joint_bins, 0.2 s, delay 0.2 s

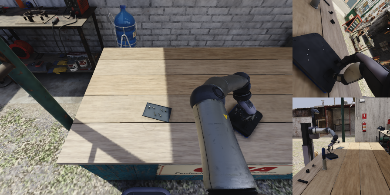R joints 96 -3 -67 64 -145 71 -85, 461 -466 66, 0 0 -100, -76 -65 0, 20, tips 13 23 104, 20 55 105, 5 56 105, -9 34 55. Torso joints 695. Base. Head 0 50. Camera 128 -2 604, 64 0 -77, 0 -100 0

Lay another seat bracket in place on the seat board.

128 128 127 128 131 142 145 65 128 128 128 128 128 128 128 128 128 128 128 128 128 128 128 128 128 128
